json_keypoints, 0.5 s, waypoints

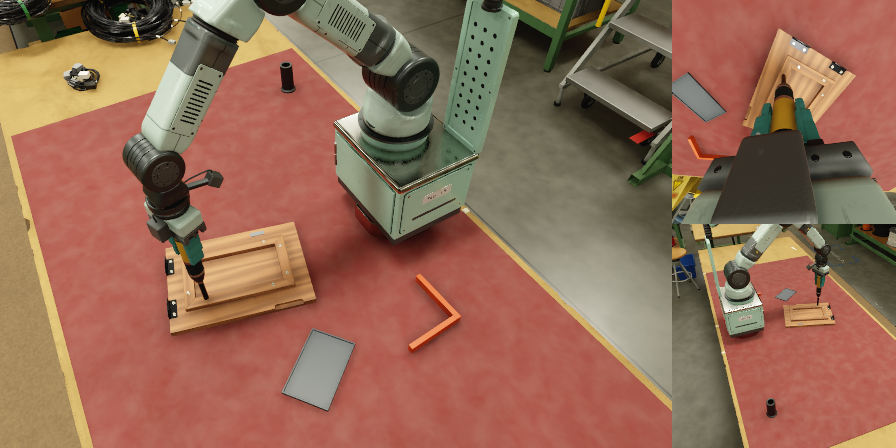R 502 19 956, 0 0 -100, 36 -93 0, 32. Camera 552 655 1690, -33 -57 -76, -86 51 -1
{"arm": {"points": [502.0, 18.5, 1076.1, 492.6, 42.7, 956.1, 511.5, -5.5, 956.1]}}

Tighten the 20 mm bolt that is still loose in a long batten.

{"arm": {"points": [501.2, 19.0, 1072.5, 497.6, 28.3, 952.5, 504.9, 9.6, 952.5]}}
